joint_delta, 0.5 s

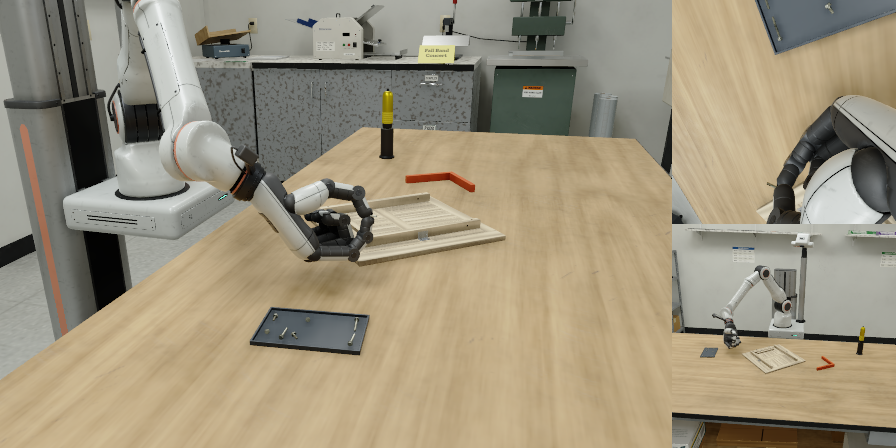R joints 47 30 105 57 65 20, 661 -276 868, 81 59 3, 17 -18 -97, 0, tips 24 57 154, 27 74 156, 10 62 97, -14 58 87, -30 57 79. Torso joints 380. Base. Camera 854 -1109 1167, -27 90 -34, 96 29 -1

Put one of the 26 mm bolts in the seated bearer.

R479467550540482693500t500501500i500499500m500500500r500500499l500500500 B500500500
